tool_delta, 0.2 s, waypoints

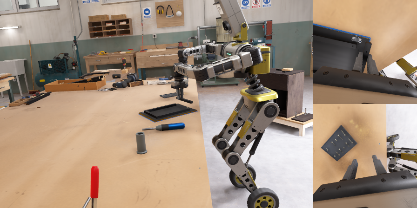R 181 397 2114, -1 100 0, 100 1 -6, 45. L 127 461 1834, 0 100 0, 88 0 48, 14. Base. Camera 521, -2 26 97, 100 8 0

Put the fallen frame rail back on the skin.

L495495501500500500486 B500500500
